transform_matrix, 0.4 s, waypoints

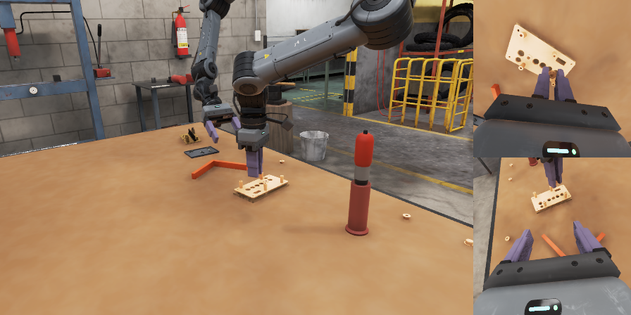R 330 -186 113, 5 82 -57, 100 -6 1, 80. L 367 22 67, 0 0 -100, 84 54 0, 16. Base. Camera 819 714 400, -47 -82 -33, -86 51 -4
right matrix: 0.028 0.998 0.050 0.330 0.569 -0.057 0.820 -0.186 0.822 0.005 -0.570 0.113; gripper: 0.080
left matrix: -0.541 0.841 -0.005 0.367 0.841 0.541 0.000 0.022 0.003 -0.004 -1.000 0.067; gripper: 0.016
base: 0.000 0.000 0.000

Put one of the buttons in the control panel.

right matrix: 0.029 0.998 0.049 0.330 0.569 -0.057 0.820 -0.186 0.822 0.004 -0.570 0.113
left matrix: -0.451 0.893 -0.005 0.387 0.893 0.451 0.002 0.015 0.004 -0.004 -1.000 0.055; gripper: 0.013
